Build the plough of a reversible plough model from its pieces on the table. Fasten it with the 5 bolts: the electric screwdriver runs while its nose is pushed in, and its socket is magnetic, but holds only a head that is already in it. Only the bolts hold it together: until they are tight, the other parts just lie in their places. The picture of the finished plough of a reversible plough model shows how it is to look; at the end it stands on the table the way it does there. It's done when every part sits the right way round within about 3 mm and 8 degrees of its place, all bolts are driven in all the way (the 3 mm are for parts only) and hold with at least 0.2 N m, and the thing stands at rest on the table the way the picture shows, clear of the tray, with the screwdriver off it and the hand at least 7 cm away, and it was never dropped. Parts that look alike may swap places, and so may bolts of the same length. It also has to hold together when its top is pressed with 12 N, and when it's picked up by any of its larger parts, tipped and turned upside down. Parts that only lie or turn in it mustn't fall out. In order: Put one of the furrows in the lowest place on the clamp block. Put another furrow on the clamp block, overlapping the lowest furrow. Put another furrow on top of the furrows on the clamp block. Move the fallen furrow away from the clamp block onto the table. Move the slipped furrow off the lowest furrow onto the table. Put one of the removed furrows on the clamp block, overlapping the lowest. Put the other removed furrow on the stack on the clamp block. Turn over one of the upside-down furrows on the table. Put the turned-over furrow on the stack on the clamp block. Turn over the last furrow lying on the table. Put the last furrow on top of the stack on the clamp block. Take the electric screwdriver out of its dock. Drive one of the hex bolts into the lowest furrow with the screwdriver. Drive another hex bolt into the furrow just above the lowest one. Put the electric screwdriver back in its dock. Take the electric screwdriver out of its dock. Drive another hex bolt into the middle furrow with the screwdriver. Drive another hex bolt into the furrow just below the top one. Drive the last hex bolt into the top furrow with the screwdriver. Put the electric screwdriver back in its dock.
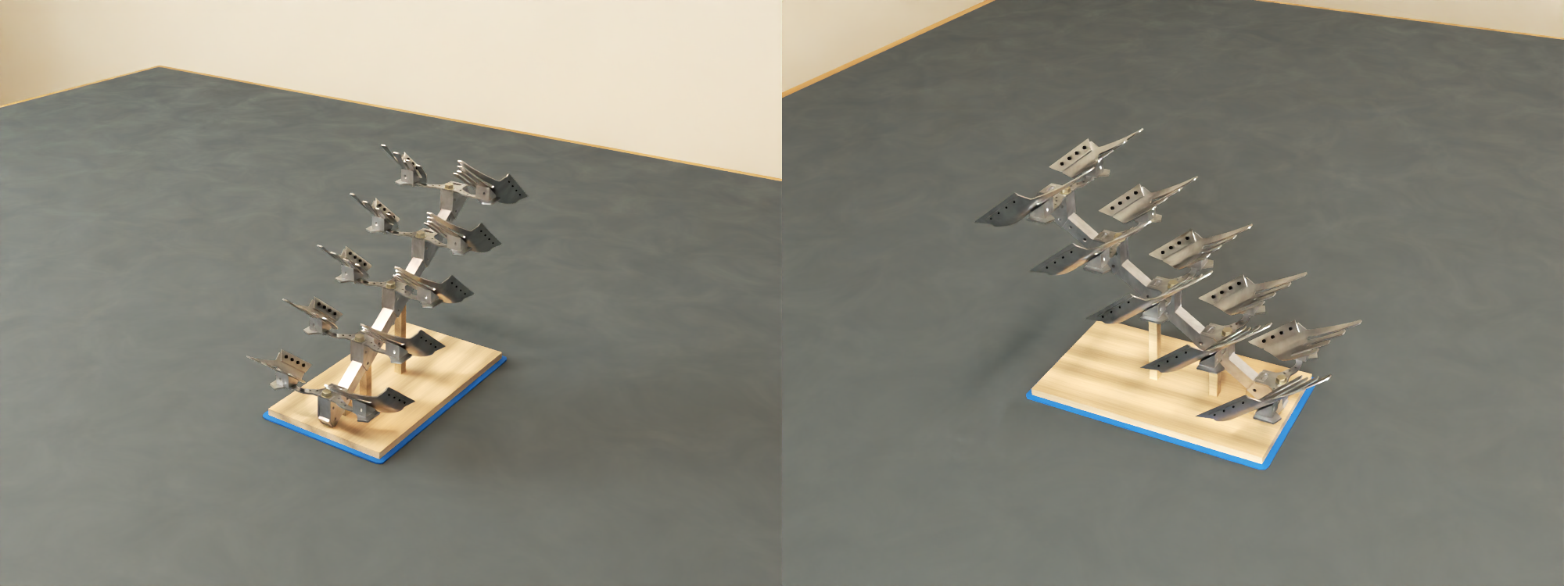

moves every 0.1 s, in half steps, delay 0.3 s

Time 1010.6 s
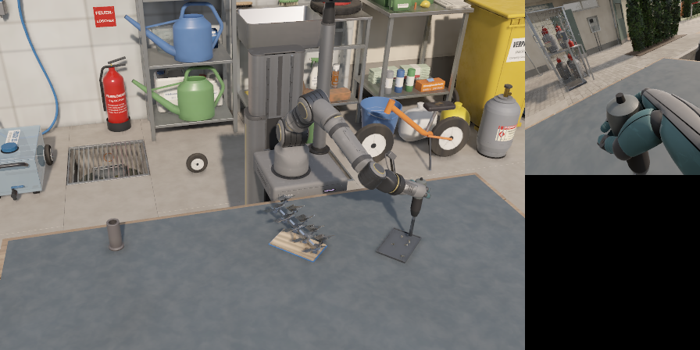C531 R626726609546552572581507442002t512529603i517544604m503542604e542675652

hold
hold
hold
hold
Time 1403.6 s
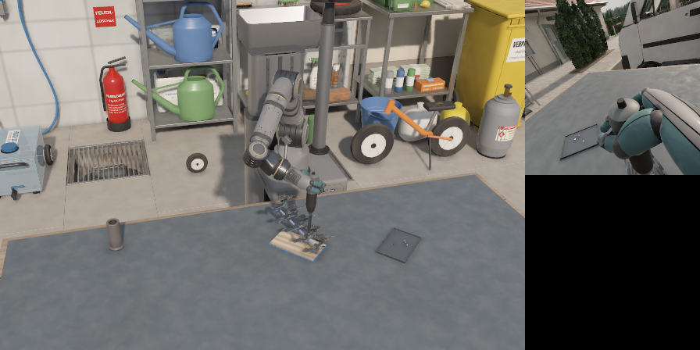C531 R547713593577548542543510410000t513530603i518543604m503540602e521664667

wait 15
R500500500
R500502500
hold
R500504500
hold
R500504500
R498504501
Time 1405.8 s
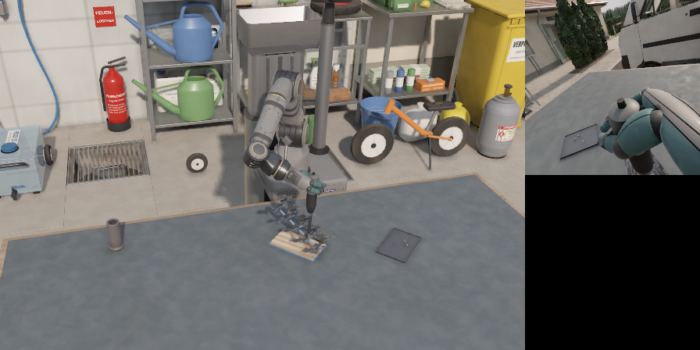C531 R547713593577548542543510410000t513530603i518543604m503540602e521664667

R498506501
R498506501
hold
R500504500
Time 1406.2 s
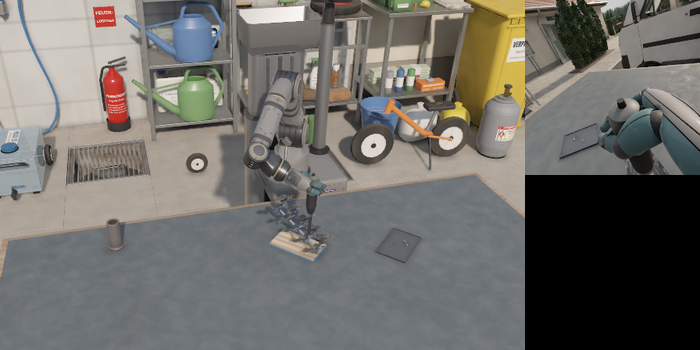C531 R547714593576548542543510410000t513530603i518543604m503540602e521664667

hold
hold
R500498500
hold
Rt500502500
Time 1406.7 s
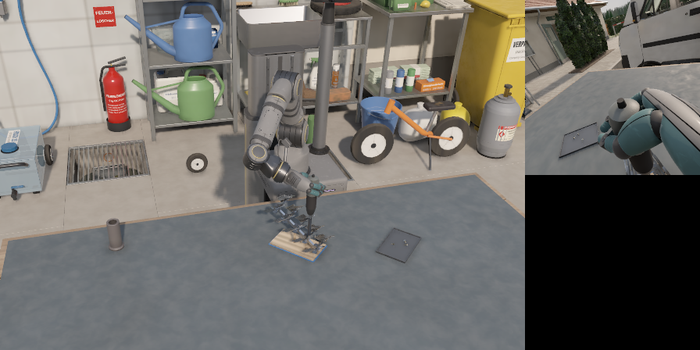C531 R547715593576549542543510410000t513530603i518543604m503540602e521664667

hold
hold
Rt500503499
hold
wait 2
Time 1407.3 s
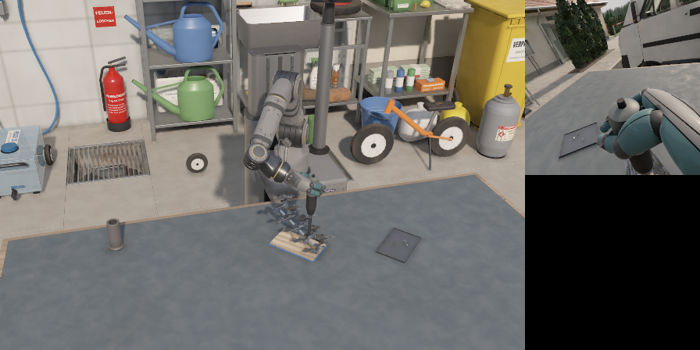C531 R547715593576549542543510410000t513529603i518543604m503540602e521664667

hold
hold
hold
hold
hold
hold
hold
hold
Rt501503500
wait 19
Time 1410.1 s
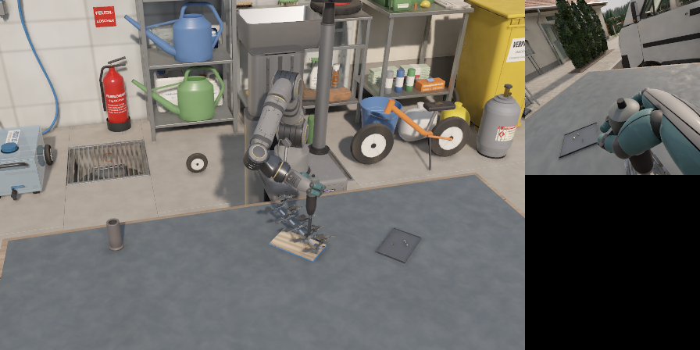C531 R547715593576549542543510410000t513529603i518543604m503540602e521664667

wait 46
Rt501504499i499498500
hold
hold
hold
hold
hold
hold
hold
hold
Rt501504499i500494498
R498500499t502512496i500489495m501497498
R498502499t503520491i499484492m501494496
R498504499t502519492i499486493
R500506500i498489495
hold
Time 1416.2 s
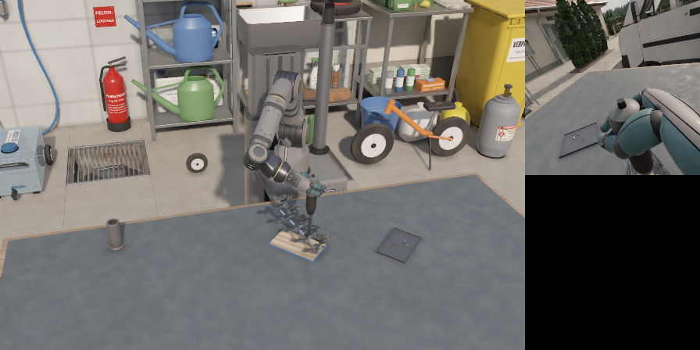C531 R547715593576549542543510410000t513530603i518543604m504539602e521664667

Rm500497499
Ri496489494
hold
hold
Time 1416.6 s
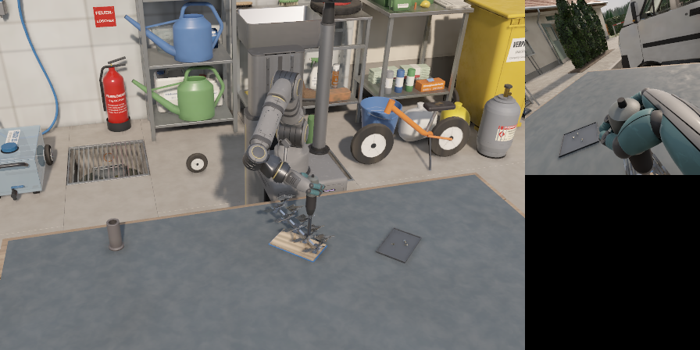C531 R547715593576549542543510410000t514533602i520541603m504537601e520664666

Ri496490495
R499504498
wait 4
R500506500
Rm499497498
R502504499t501515494
Rm500496497
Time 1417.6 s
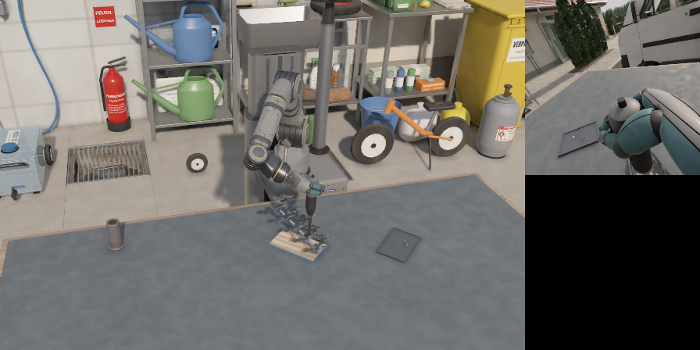C531 R546716593576549542543510410000t514533602i519540603m505537601e520664666

R499504498m501494496
hold
hold
Rm500496498
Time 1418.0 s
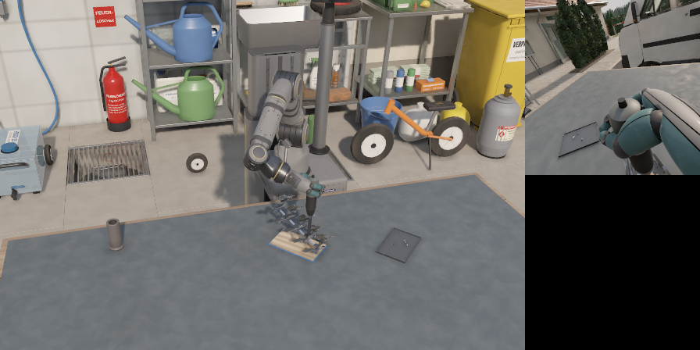C531 R547716593576549542543509410000t513533602i519540603m503538601e521664666

Ri497489495
hold
R500506500m499499500
hold
